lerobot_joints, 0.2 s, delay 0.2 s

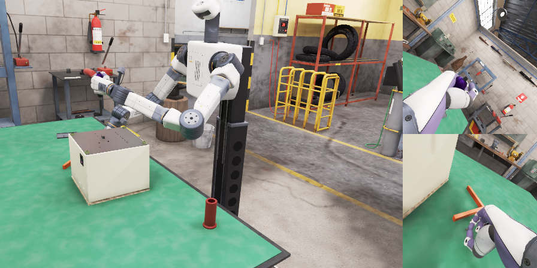R joints 26 22 -46 90 14 -58 48, 579 -76 17, 2 18 -98, 100 5 3, 0, tips 17 39 106, 19 52 108, 6 44 68, -10 41 61, -22 40 55. L joints 47 25 -51 94 122 -20 21, 566 -86 399, -28 -96 9, -95 27 -13, 0, tips 35 -64 102, 20 -38 68, 5 -37 67, -9 -33 63, -22 -31 61. Torso joints 740. Base. Camera 851 1444 655, -45 -83 -32, -89 46 5
{"right_j1.pos": 26.4, "right_j2.pos": 21.8, "right_j3.pos": -46.1, "right_j4.pos": 89.7, "right_j5.pos": 14.2, "right_j6.pos": -58.0, "right_j7.pos": 47.5, "right_grip.pos": 0, "right_thumb_x.pos": 17.5, "right_thumb_y.pos": 39.2, "right_thumb_z.pos": 105.9, "right_index_x.pos": 19.1, "right_index_y.pos": 52.2, "right_index_z.pos": 107.7, "right_middle_x.pos": 6.3, "right_middle_y.pos": 43.7, "right_middle_z.pos": 68.3, "right_ring_x.pos": -9.7, "right_ring_y.pos": 41.4, "right_ring_z.pos": 61.0, "right_little_x.pos": -21.6, "right_little_y.pos": 40.3, "right_little_z.pos": 55.1, "left_j1.pos": 47.4, "left_j2.pos": 24.9, "left_j3.pos": -51.4, "left_j4.pos": 94.0, "left_j5.pos": 122.3, "left_j6.pos": -20.2, "left_j7.pos": 20.6, "left_grip.pos": 0, "left_thumb_x.pos": 35.1, "left_thumb_y.pos": -64.2, "left_thumb_z.pos": 102.4, "left_index_x.pos": 20.0, "left_index_y.pos": -37.7, "left_index_z.pos": 67.6, "left_middle_x.pos": 5.4, "left_middle_y.pos": -36.5, "left_middle_z.pos": 67.4, "left_ring_x.pos": -9.3, "left_ring_y.pos": -32.6, "left_ring_z.pos": 63.1, "left_little_x.pos": -21.9, "left_little_y.pos": -30.9, "left_little_z.pos": 60.7, "t1.pos": 739.7, "forward.pos": 0.0, "left.pos": 0.0, "turn_left.pos": 0.0}

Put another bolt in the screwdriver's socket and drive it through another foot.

{"right_j1.pos": 26.5, "right_j2.pos": 21.9, "right_j3.pos": -46.1, "right_j4.pos": 90.1, "right_j5.pos": 14.4, "right_j6.pos": -58.4, "right_j7.pos": 47.5, "right_grip.pos": 0, "right_thumb_x.pos": 18.4, "right_thumb_y.pos": 40.6, "right_thumb_z.pos": 105.1, "right_index_x.pos": 19.9, "right_index_y.pos": 49.8, "right_index_z.pos": 106.2, "right_middle_x.pos": 6.2, "right_middle_y.pos": 43.7, "right_middle_z.pos": 68.5, "right_ring_x.pos": -9.7, "right_ring_y.pos": 41.5, "right_ring_z.pos": 61.0, "right_little_x.pos": -21.4, "right_little_y.pos": 40.4, "right_little_z.pos": 55.0, "left_j1.pos": 47.7, "left_j2.pos": 25.1, "left_j3.pos": -51.7, "left_j4.pos": 94.1, "left_j5.pos": 122.2, "left_j6.pos": -20.0, "left_j7.pos": 20.8, "left_grip.pos": 0, "left_thumb_x.pos": 33.9, "left_thumb_y.pos": -65.2, "left_thumb_z.pos": 102.0, "left_index_x.pos": 20.2, "left_index_y.pos": -44.8, "left_index_z.pos": 57.6, "left_middle_x.pos": 5.2, "left_middle_y.pos": -45.8, "left_middle_z.pos": 58.6, "left_ring_x.pos": -10.5, "left_ring_y.pos": -43.5, "left_ring_z.pos": 53.9, "left_little_x.pos": -22.5, "left_little_y.pos": -41.0, "left_little_z.pos": 47.6, "t1.pos": 739.8, "forward.pos": 0.1, "left.pos": -0.2, "turn_left.pos": 0.0}
